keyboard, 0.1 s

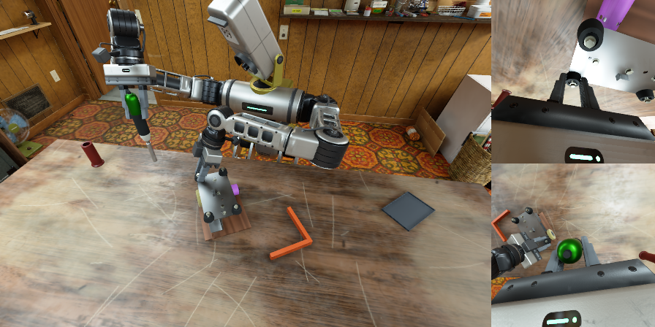R -290 313 531, 0 91 -42, -100 0 0, 31. L -149 520 510, -38 91 -14, 34 0 -94, 26. Base. Camera 635, 0 68 73, 100 1 0

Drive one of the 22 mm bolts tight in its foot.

R> x31 L> x26
